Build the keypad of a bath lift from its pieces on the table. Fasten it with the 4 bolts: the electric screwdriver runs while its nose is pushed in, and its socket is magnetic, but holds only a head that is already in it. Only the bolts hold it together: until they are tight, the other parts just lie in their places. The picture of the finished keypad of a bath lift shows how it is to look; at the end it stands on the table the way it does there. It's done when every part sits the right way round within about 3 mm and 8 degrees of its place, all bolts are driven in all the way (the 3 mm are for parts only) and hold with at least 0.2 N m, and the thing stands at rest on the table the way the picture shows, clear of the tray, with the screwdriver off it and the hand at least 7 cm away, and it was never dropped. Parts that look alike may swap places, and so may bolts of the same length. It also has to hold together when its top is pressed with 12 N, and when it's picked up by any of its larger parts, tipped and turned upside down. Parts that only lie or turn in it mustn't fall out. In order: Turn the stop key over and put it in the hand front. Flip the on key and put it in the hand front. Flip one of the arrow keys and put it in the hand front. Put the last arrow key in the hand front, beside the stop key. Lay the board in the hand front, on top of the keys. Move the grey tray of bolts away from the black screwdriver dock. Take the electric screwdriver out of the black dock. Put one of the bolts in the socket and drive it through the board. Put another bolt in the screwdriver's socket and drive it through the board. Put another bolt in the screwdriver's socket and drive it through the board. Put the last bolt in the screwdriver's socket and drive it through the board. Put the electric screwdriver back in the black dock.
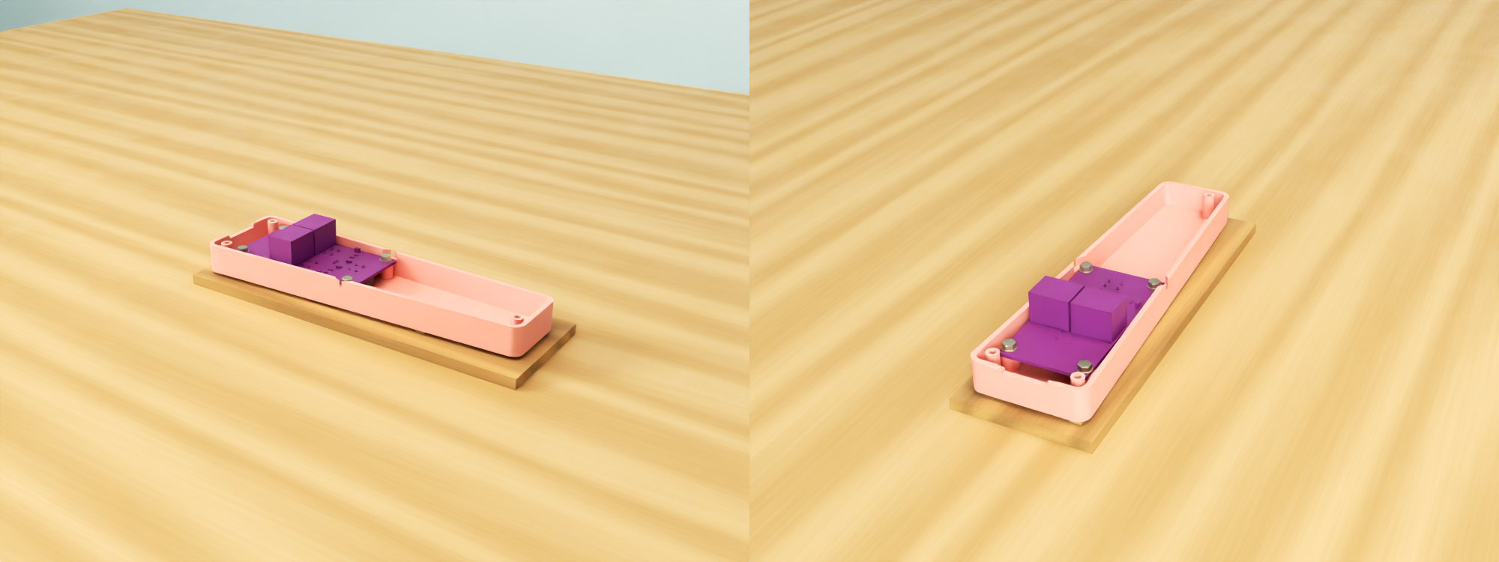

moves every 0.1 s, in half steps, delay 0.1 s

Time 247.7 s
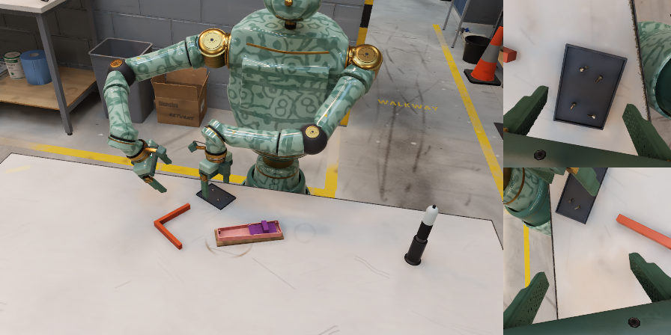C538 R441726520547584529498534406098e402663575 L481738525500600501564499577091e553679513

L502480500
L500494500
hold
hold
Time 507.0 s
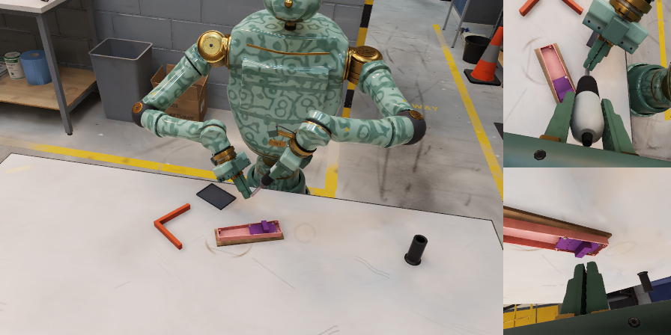C538 R508724497550574455565503576002e420693562 L524689485462586534543484589030e611655493

L500500502
L503500503
L503500505
L499498506
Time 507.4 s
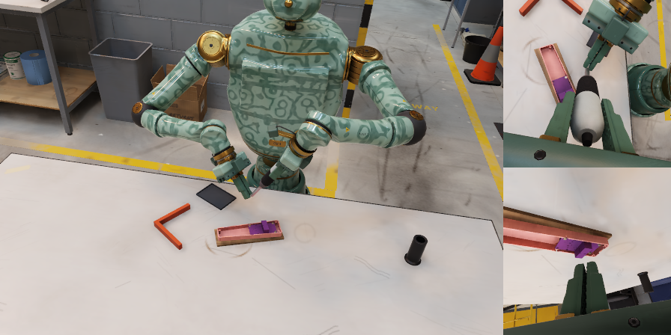C538 R508724497550574455565503576002e420693562 L524690485462586533543484589030e611655493

L497498503
L494498501
L498500500
hold
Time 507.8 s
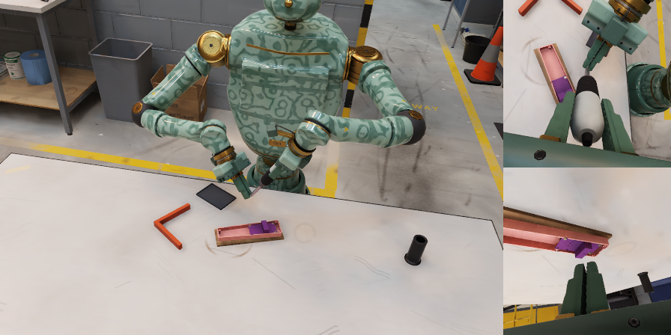C538 R508724497550574455565503576002e420693562 L523689485462586534543484589030e611655493

L500502502497510505500
L500502502491520508500
L500502502488526511500
L498500502488526509500
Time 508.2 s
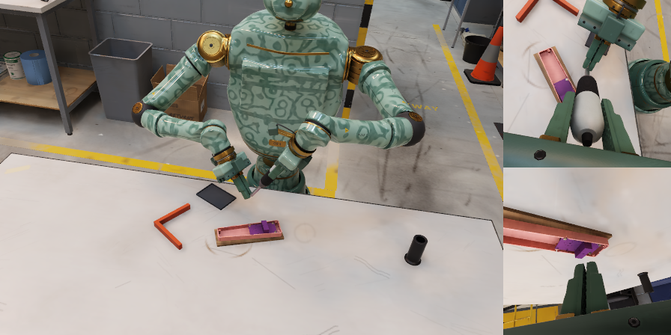C538 R508724497550574455565503576002e420693562 L524690485462586534554491584030e611657493

L498500502493518506500
hold
hold
hold
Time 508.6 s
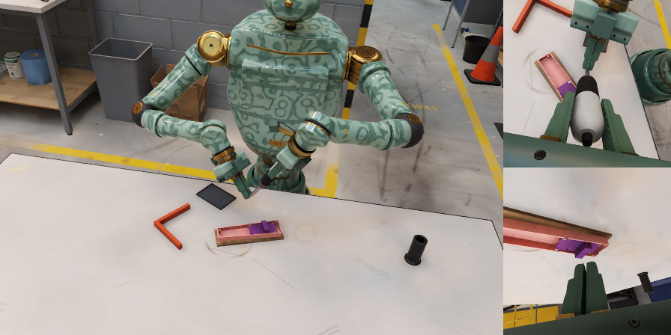C538 R508724497550574455565503576002e420693562 L524690485462586534560495580030e610657493

hold
hold
hold
hold
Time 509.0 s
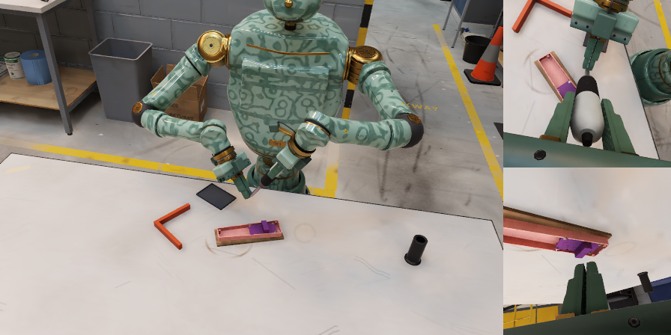C538 R508724497550574455565503576002e420693562 L524690485462586534560495580030e610657493

hold
hold
hold
hold
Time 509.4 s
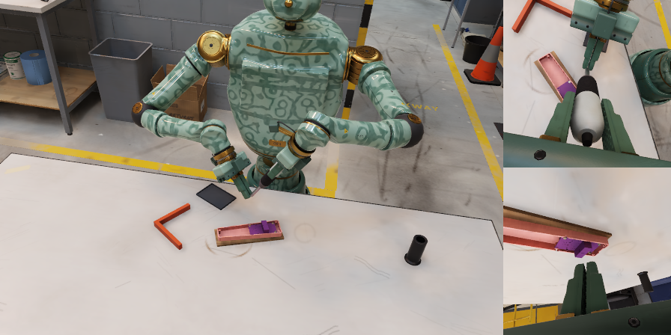C538 R509724497550574455565503576002e420693562 L523690485462586534560495580030e610658493

hold
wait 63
R500500500500500500510
hold
hold
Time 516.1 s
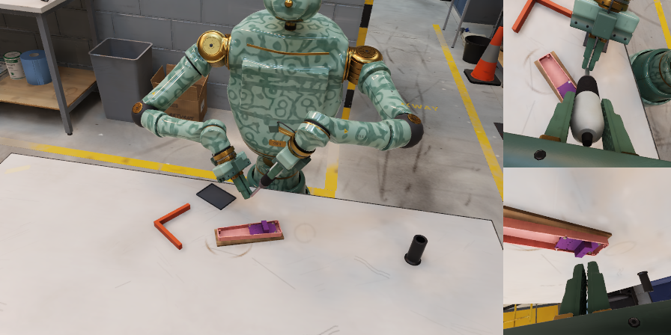C538 R508724497550574455565502576012e420693562 L523690485462586534560495580030e610658493

hold
R500498502
hold
R497494505
R492486510
R486478513500502500500 L500498500498500500500
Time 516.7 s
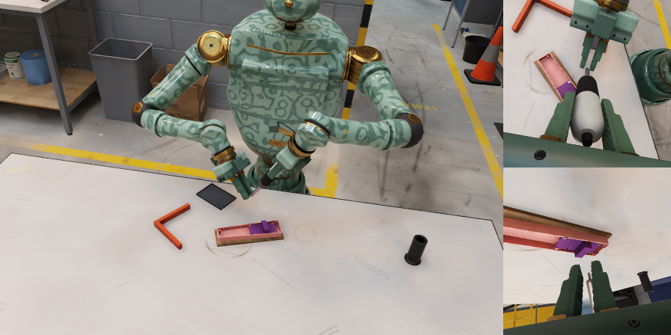C538 R508723497550574455565503576012e419692563 L523690485462586534560495580030e610658493

R483474514500504500500 L496500499495498495500
R488474509498510500500e492498512 L489502496494494489500
R501486496496522499500 L480502492488492482500
R518502480491534498500 L474504485483490477500
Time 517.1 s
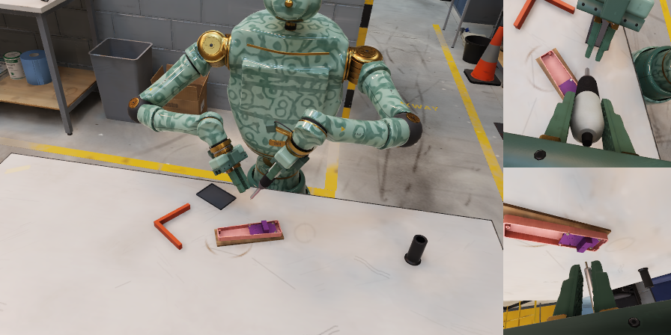C538 R505718499547574452569503572012e419692564 L522691484467590529558495581030e606655492

R536516466489544494500 L470504482480486472500
R547524459484552493503 L466506483479486470500
R550528455482556492500 L468506482479486470500
R548530457481552490488 L470512486480488474500
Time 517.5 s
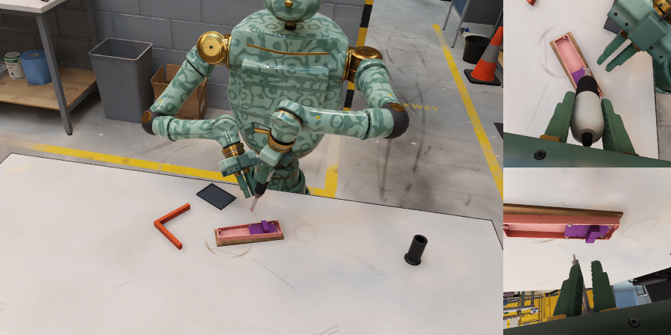C538 R513722492531567432589505545012e436707564 L515693480485598513549496587030e591646491

R543536464483544489500 L477520489483490479500
R531538475486532493500 L484528493488494484500
R520540488489520496500 L491532496494496491500
R509538496493510497500 L496532499
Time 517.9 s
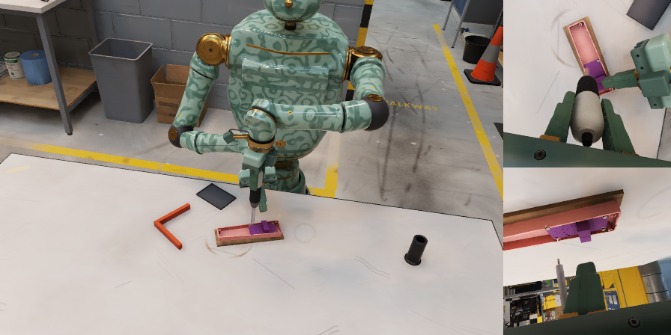C538 R520730485514558419598502518000e452716567 L511698478500600502543498590030e581645492

R504532499 L500522500
R502522500 L502510500
R500512500
R500504500
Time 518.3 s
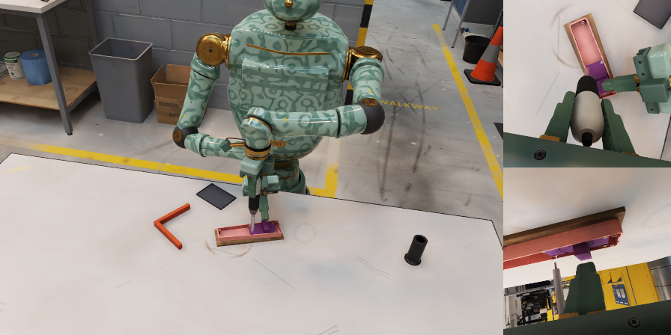C538 R521736484512556418599501516000e452717568 L511703477500600502542498591030e581647492

hold
hold
hold
hold
hold
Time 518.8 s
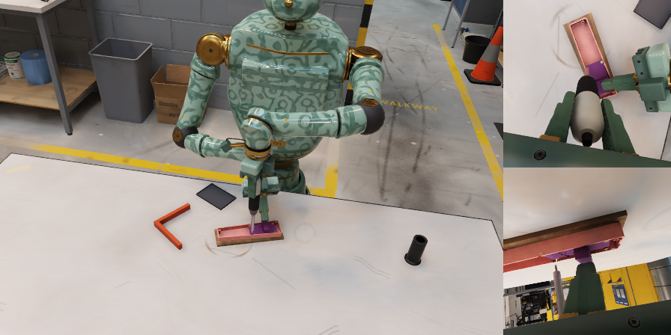C538 R521736484512556418599501516000e452717568 L511703477500600502542498591030e581647492

hold
hold
hold
hold
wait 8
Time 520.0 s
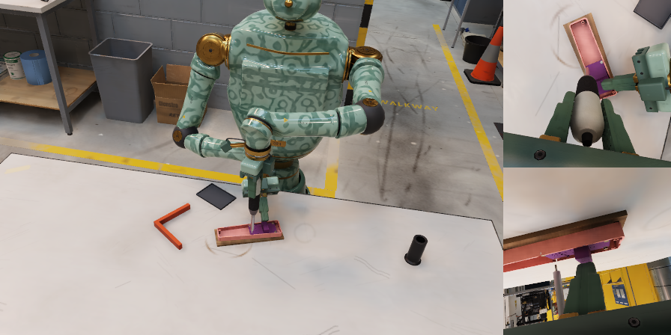C538 R521736484512556418599501516000e452717568 L511703477500600502542498591030e581647492

hold
hold
hold
hold
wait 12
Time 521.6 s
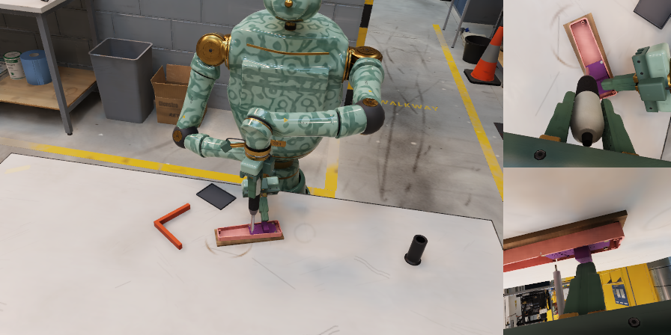C538 R521736484512556418599501516000e452717568 L511703477500600502542498591030e581647492

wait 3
R500500500 L500498502
R500502498 L500500502
R500502498 L502504502
R500504500 L502504502
R500506502 L502502502
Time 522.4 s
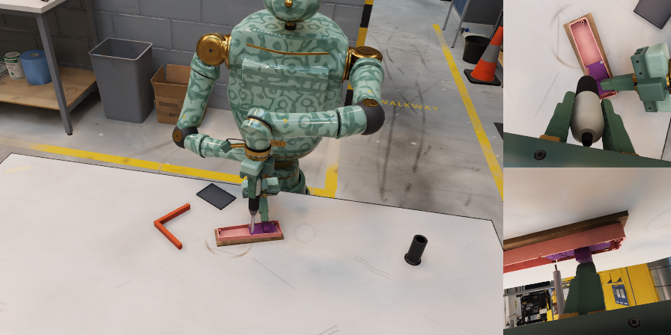C538 R521737483512556418599501516000e452717568 L511704478500600502542498591030e582648492

R500508502 L500500502
R500508502
R499514504
R499516504502500502500
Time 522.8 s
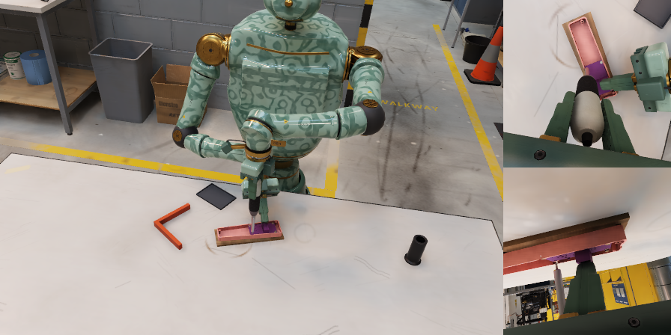C538 R521737483512555417599501516000e452716568 L511704478500600502542498591030e582648492

hold
hold
hold
hold
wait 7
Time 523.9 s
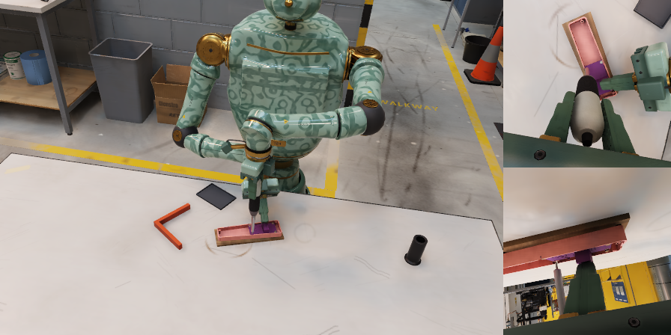C538 R521737483512554417599502516000e452717568 L511704478500600502542498591030e582648492

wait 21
L500502498
L500504498
hold
L500502500
L500502502
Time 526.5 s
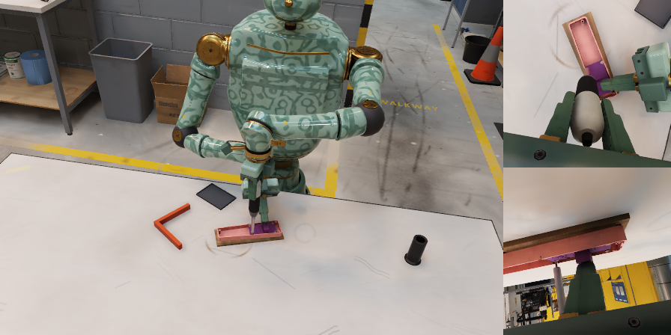C538 R521737483512554417599502516000e452717568 L511705478500600502542498591030e581649492

L500502502
hold
L500500500
hold
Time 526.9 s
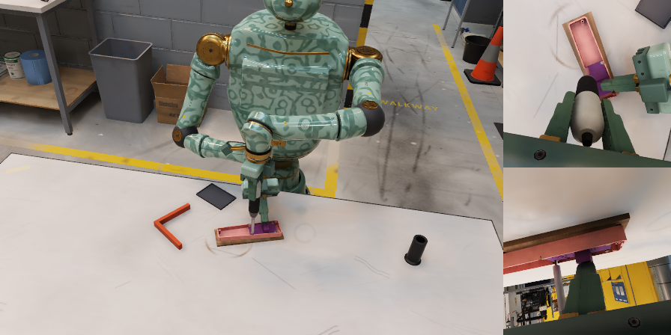C538 R521737483512554417599502516000e452717568 L511706478500600502542499591030e582649492

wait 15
L500500500
R499518504 L500502500
L500504500
R498520502 L500504500
